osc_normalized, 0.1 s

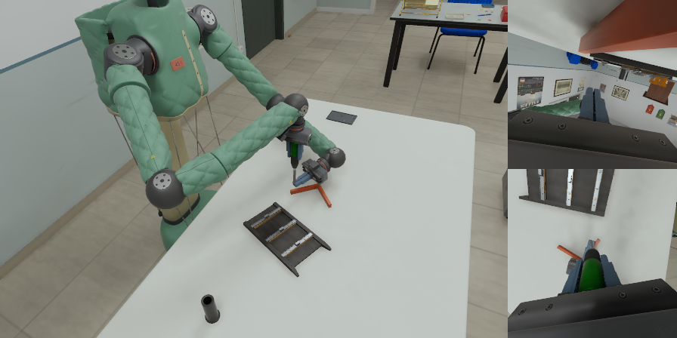R 700 -116 235, 0 0 -100, -100 0 0, 31. L 704 -108 83, -50 -85 -16, 86 -50 -1, 1. Camera 1070 -1028 1011, -40 65 -65, 88 46 -8

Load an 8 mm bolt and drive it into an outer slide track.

[-0.001, -0.002, 0.015, 0.000, 0.000, 0.000, 1.00, 0.000, 0.000, 0.000, 0.000, 0.000, 0.000, 1.00]
